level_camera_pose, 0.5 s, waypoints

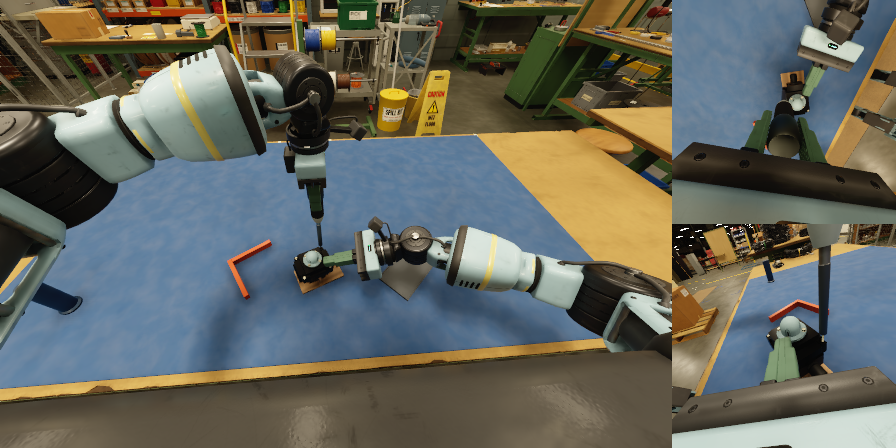R -17 483 286, -96 30 -2, -2 0 100, 0. L -42 322 342, 2 100 0, 8 0 -100, 35. Base. Head -4 50. Camera 1343, 0 77 64, 100 0 0
R496621322404530498498500600000 L489581336502600500508500400035 B500500500 E500500

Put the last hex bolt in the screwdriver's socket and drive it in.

R496622321405531498498500600000 L490581336502600500508500400000
